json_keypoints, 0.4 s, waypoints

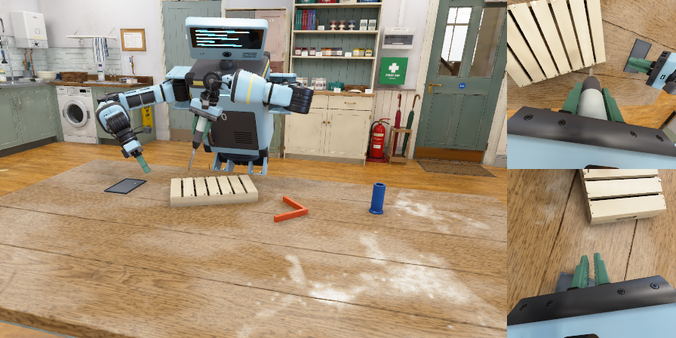R 496 -210 73, -1 50 -86, 87 44 24, 11. L 449 -5 224, 0 -31 -95, 1 -95 31, 35. Base. Camera 1623 489 491, -93 -22 -31, -24 97 2
{"right": {"points": [497.8, -270.8, 176.9, 482.7, -217.0, 69.5, 509.8, -203.4, 77.1]}, "left": {"points": [449.1, 32.1, 337.6, 449.7, -31.4, 232.1, 449.2, 21.2, 215.0]}, "base": [0.0, 0.0, 0.000]}

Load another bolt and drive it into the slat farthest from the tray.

{"right": {"points": [495.8, -253.0, 185.6, 487.0, -233.9, 66.5, 502.2, -207.6, 73.6]}, "left": {"points": [400.4, 78.6, 354.9, 399.8, 45.5, 237.4, 399.2, 90.6, 233.4]}, "base": [0.1, 0.1, 0.000]}
